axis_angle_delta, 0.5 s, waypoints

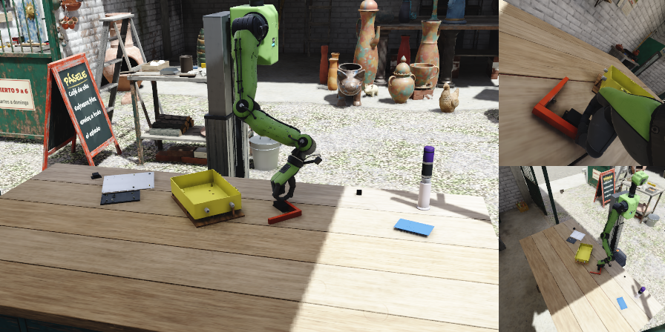R 335 -525 783, 0 -2 -100, -64 -77 1, 0, tips 18 41 106, 19 54 108, 7 45 66, -10 42 58. Base. Camera 854 -2143 1590, -35 86 -37, 93 36 -3

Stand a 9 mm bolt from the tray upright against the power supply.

position: 0.0 0.0 0.0; rotation: 0.76 -0.63 -0.12 0.1; thumb: 0.1 0.2 -0.1; index: 0.0 -0.3 -0.2; middle: 0.0 0.0 0.0; ring: 0.0 0.0 0.0
base: 0.0 0.0 0.0
